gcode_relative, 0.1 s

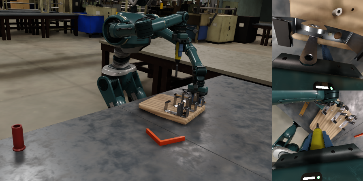R 401 -78 1071, 1 1 -100, 71 -70 0, 33. L 533 -42 773, 0 0 -100, -100 7 0, 30. Base. Camera 979 -1503 1353, -48 81 -33, 85 53 5

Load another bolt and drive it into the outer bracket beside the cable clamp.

T1 G91 G1 X0.0 Y0.0 Z0.0 A0.0 B0.0 C0.0 S0.1
T2 G91 G1 X0.0 Y0.0 Z0.0 A0.0 B0.0 C0.0 S0.0
